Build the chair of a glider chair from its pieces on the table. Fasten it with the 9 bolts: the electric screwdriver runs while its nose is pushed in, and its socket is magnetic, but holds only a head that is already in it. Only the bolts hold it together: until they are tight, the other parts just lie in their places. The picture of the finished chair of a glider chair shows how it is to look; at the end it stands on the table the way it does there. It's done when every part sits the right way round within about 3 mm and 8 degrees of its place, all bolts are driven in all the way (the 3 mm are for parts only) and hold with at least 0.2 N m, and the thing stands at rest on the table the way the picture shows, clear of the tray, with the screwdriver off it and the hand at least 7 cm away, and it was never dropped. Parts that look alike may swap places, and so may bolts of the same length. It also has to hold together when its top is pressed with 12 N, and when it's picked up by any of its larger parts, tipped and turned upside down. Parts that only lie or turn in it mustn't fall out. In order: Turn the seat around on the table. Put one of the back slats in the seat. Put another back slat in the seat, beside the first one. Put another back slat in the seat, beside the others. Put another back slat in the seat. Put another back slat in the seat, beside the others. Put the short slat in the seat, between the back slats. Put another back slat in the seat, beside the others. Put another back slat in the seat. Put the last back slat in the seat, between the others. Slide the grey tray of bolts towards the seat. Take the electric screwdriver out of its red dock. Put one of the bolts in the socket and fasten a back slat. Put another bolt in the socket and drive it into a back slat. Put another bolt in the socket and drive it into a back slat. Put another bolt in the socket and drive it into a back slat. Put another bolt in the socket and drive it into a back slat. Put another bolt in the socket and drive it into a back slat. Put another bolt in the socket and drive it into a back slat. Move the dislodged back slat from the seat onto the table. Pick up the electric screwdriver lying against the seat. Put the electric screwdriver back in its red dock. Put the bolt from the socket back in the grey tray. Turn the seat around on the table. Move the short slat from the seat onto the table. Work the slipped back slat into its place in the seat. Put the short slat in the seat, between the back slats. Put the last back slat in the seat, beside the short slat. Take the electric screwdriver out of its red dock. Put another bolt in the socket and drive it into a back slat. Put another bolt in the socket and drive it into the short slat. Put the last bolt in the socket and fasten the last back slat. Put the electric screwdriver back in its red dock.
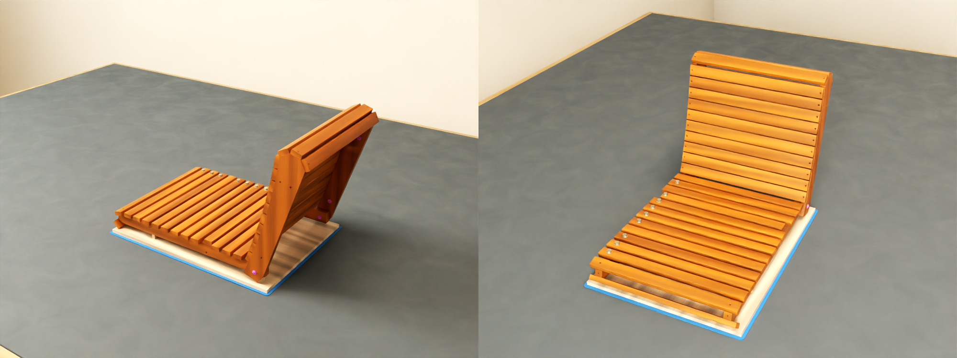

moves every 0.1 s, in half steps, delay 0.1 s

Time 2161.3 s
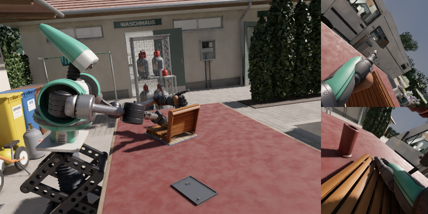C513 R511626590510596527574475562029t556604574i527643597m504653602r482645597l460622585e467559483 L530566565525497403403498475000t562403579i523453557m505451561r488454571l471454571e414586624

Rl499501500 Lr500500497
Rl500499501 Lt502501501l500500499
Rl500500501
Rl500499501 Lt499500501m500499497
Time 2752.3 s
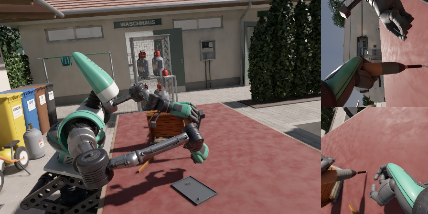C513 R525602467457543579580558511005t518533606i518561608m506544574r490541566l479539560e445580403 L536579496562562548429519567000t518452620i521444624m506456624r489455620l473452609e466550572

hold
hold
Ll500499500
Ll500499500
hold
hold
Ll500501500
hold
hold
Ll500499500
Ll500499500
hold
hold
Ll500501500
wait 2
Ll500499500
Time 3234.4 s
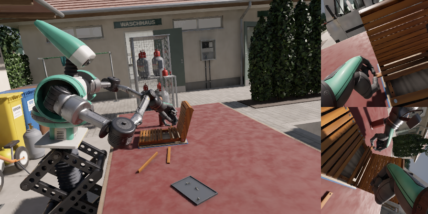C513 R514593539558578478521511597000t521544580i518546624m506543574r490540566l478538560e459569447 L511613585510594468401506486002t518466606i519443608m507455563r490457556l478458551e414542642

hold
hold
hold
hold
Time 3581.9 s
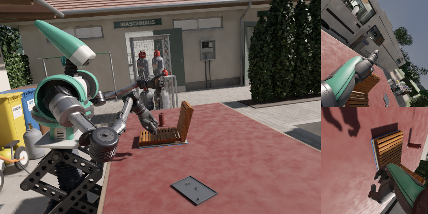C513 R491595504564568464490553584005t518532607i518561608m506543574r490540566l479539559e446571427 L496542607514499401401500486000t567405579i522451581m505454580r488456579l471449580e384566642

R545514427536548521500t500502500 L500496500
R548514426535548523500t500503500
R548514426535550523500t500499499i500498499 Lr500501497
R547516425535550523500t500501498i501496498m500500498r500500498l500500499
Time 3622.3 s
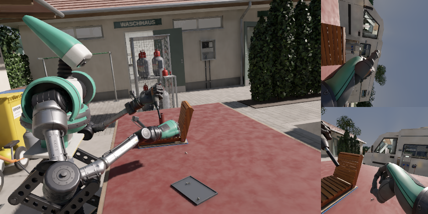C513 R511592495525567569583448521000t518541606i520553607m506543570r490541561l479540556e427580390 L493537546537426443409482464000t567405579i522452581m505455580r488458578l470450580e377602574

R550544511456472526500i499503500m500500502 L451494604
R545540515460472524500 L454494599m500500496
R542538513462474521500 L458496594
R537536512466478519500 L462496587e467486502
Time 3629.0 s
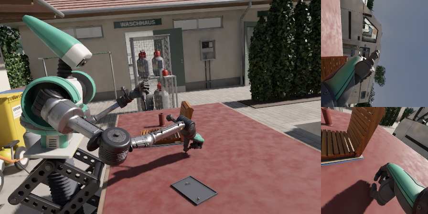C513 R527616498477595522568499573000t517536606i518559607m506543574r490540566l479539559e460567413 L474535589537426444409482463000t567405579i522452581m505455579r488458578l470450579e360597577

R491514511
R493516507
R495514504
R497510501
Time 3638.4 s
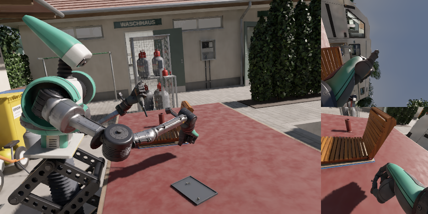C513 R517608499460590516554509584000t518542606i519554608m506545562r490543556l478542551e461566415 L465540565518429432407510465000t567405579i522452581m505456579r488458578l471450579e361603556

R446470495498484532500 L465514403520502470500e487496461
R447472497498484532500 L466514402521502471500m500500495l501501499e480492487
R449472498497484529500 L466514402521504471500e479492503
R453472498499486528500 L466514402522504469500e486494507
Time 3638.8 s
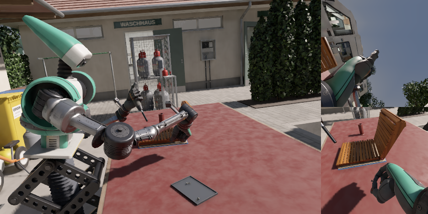C513 R506602498441580510541520589000t518542606i519554608m506545562r490543556l478542551e463564416 L458543545504437423411533468000t567405579i522452580m505456579r488459577l471451579e359602547

R456476498498488525500 L468516403521504471500i500501496l500501499e488496514
R462480496499488523500 L468516403521502471500e491498528
R464480496499488521500 L468516403521502471500e496498536
R468482498500490519500 L468516407521504471500l500501499e504500538
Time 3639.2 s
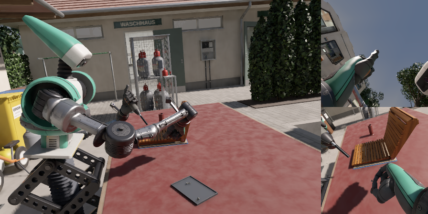C513 R497597497428569503530527592000t518542606i519554608m506545562r490543556l478542551e463564418 L451546526491448415419554476000t567405579i522453580m505456579r488459577l471451579e356601548

R472484499499492516500 L472514412520504473500e510502535
R475488498497492515500 L479516422517502478500e517506535
R478488497498494513500 L490518431515502481500m500500495l500501499e526508534
R482490498500494512500 L505522446512502486500e533510534
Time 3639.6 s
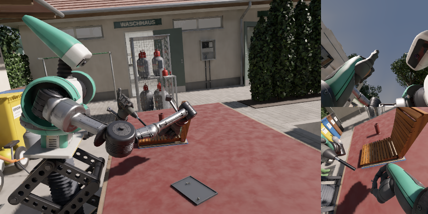C513 R491594497421561498521531593000t518542606i519554608m506545562r490543556l478542551e463564419 L446550509482460410429569484000t567405579i522453580m505456579r488459577l471452578e357601554

R487492498500496507500 L515522459508500491500
R490496501499498504500 L519522474505500496500r500500496
L518518483l500501499
L513512492
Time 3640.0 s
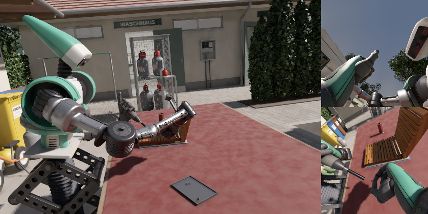C513 R488593497418557496518532593000t518542606i519554608m506545562r490543556l478542551e463564419 L449555501479465409433573487000t567405579i522453580m505457578r488459577l471452578e364603557

hold
Lr500500496
hold
L500498500502500497500
hold
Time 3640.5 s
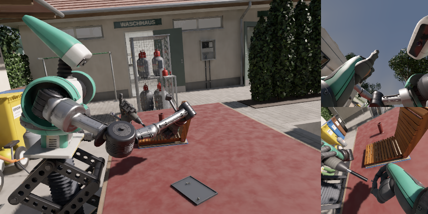C513 R488593497418557496518532593000t518542606i519554608m506545562r490543556l478542551e463564419 L449556501479465409433573488000t567405579i522453580m505457578r488460577l471453578e365604557

hold
L498498499
hold
Ll500501499
hold
hold
hold
Lr500500496
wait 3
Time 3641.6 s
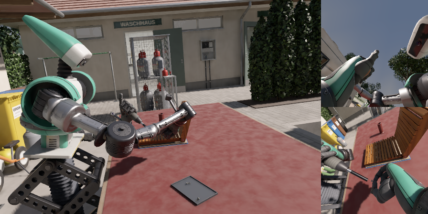C513 R488593497418557496518532593000t518542606i519554608m506545562r490543556l478542551e463564419 L450556500479466408434574488000t567405579i522453580m505457578r489460576l471453578e365604557

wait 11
R500500500503500499500
R497500498508506498500
R495502497515512495500
R495500497519516493500
R497500498521518490500
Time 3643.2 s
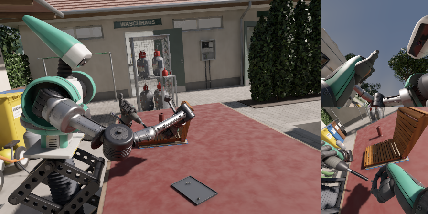C513 R488593497419559504523525594000t518542606i519554608m506545562r490543556l478542551e462566416 L450556500479466408434574488000t567405579i522453580m505457578r489460576l471453578e365604557

R497498498523520491500
R495500497524522489500t502516488
R495500497524522489500
R497498498525522488500e459514454
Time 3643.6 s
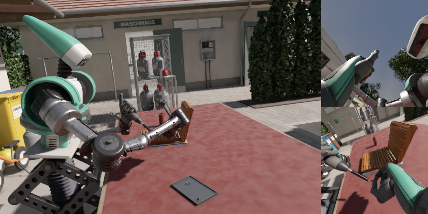C513 R488593497426562525537508592000t518542606i519554608m506545562r490543556l478542551e455570407 L450556500479466408434574488000t567405579i522453580m505457578r489460576l471453578e365604557

R497498498527522489500
R495500497527524489500
R494502498525524490500
R494500498525522490500
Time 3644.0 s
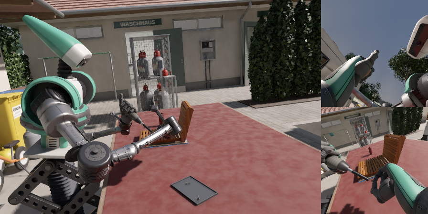C513 R488593497437562546551489585000t518542606i519554608m506545562r490543556l478542551e446573399 L450556500479466408434574488000t567405579i522453580m505457578r489460576l471453578e365604557

R497500498525522490500
R497500498524522489500
R497502498522520488500
R496500499521518490500
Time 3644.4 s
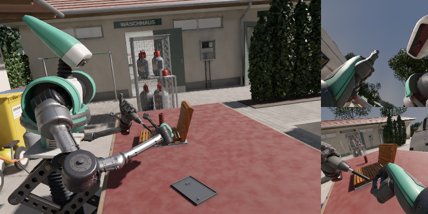C513 R487593498450557565562471573000t518542606i519554607m506545562r490543556l478542551e436576393 L450556500479466408434574488000t567405579i522453580m505457578r489460576l471453578e365604557

R496500499520516492500
R497500501516514494500
R498502499509508497500
hold
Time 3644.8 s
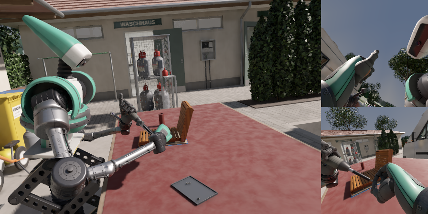C513 R487593498460551576567459562000t518542606i519554607m506545562r490543556l478542551e429580391 L449556500479466408434574488000t567405579i522453580m505457578r489460576l471453578e365604557

hold
hold
R499498502
hold
hold
R500500500
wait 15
R500498500501500498500
R498498503505492489500
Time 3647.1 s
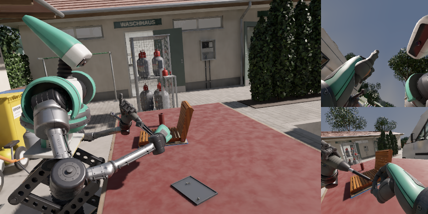C513 R487593498460550577567459562000t518542606i519554607m506545562r490543556l478542551e428581392 L450556500479466408434574488000t567405579i522453580m505457578r489460576l471453578e365604557

R497498508509482479500e514516523
R497496508510474473500
R497496505510474473500
R496494502507482483500
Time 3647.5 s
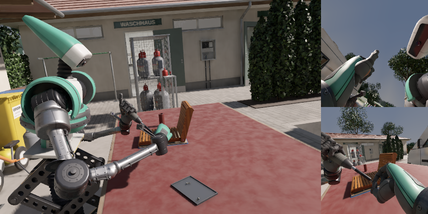C513 R487593499459552575555448566000t518542606i519554607m506545562r490543556l478542551e430583395 L449556500479466408434574488000t567405579i522453580m505457578r489460576l471453578e365604557

R494496501503492492500
R496496499
R494496501
hold
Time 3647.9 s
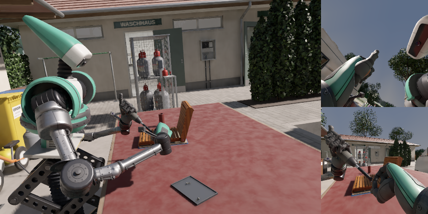C513 R486592499457553573545442568000t518542606i519554607m506545562r490543556l478542551e431585398 L449555500479466408434574488000t567405579i522453580m505457578r489460576l471453578e365604557

R498496503
R499496504
R501496506
R502498504 Lr500500496
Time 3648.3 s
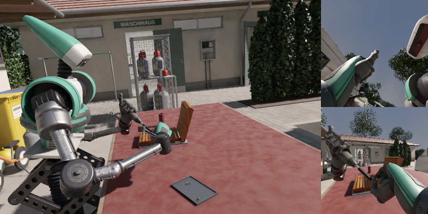C513 R486592500457553573545442568000t517542606i519554608m506545562r490543556l478542551e431585398 L449556500479466408434574488000t567405579i522453580m505457578r489460576l471453578e365604557

R503498502499502502500 Ll500501499
R502498501496510509500
R498500499491518521500
R495502497490524527500 Lm501500495
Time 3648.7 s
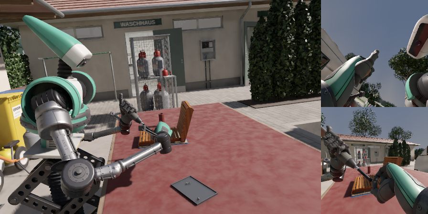C513 R487591500457553574548444568000t517542606i519554608m506545562r490543556l478542551e431584398 L450556501479466408434574488000t567405579i522453580m505457578r489460576l471454578e365604557

R495502497490526527500 Lr500500496l500501499
R495502497493518517500
R498500496497508508500 Lm500500495
Lr500500496
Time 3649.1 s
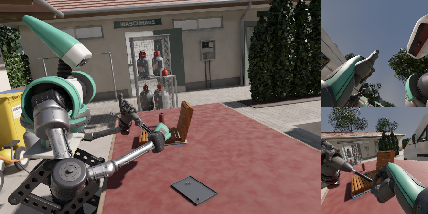C513 R486592500460550577566458562000t517542606i519554608m506545562r490543556l478542551e428581391 L450556500479466408434574488000t567406579i522453580m505458578r489460576l471454578e365604557

R500500500
Li501501496
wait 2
Lr500500496l500501499
hold
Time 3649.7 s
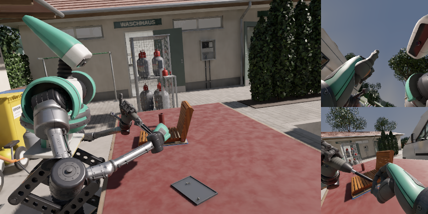C513 R486592499460550577567458562000t517542606i519554608m506545562r490543556l478542551e428580391 L450556500479466408434574488000t567406579i522454580m505458578r489461576l471454577e365604557

hold
Ll500501498
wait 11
Rt503516488
R498500499503504499500
R496498499507506497500
R496498499507506497500
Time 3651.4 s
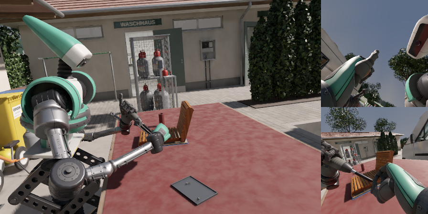C513 R486592499462549578568457560000t517542606i519554607m506545562r490543556l478542551e427581391 L450556500479466408434574488000t567406579i522454580m505458578r489461576l471455577e365604557

hold
R501500503499498502500
R502502501493494503500
R503502499493494503500
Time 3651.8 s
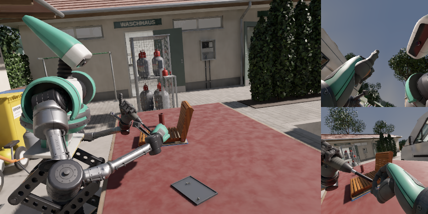C513 R485592500463549579568456559000t517542606i519554607m506545562r490543556l478542551e426582391 L449556500479466408434574488000t567406579i522454580m505458578r489461576l471455577e365604557

Lr500500496
hold
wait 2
Li500500495
hold
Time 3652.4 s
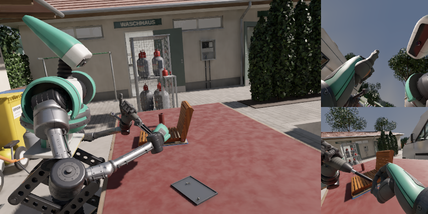C513 R486592499461550577567458561000t517542606i519554607m506545562r490543556l478542551e427581391 L450556500479466408434574488000t567406579i522454580m505458578r489461576l471455577e365604557

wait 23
R500498500
hold
R497498501
R497498501
hold
R497498501t503515489i504485490
